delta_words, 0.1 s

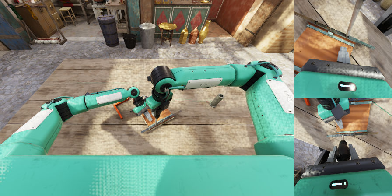R 52 442 260, 0 100 0, 81 0 59, 38. L 20 612 301, 51 70 -50, -71 1 -71, 0. Base. Head 0 52. Camera 643, 0 79 61, 100 0 0

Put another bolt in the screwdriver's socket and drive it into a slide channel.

R left 1 down 1 away 2 tipaway 0 close 10 L left 1 down 9 near 2 tipleft 1 B500500500 E500500
